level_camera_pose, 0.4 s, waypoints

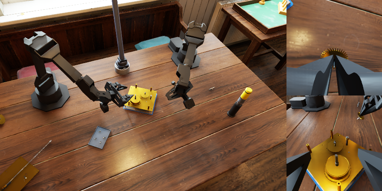R -14 856 693, 72 46 53, 59 1 -81, 60. L 262 925 748, 7 90 42, 85 -28 45, 2. Camera 1001, 6 78 62, 100 -7 0
R496714423572546553559501419060 L565731437507590542585472545002

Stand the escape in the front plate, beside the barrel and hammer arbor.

R500707424571544554561500420060 L554728434505598519567482572000
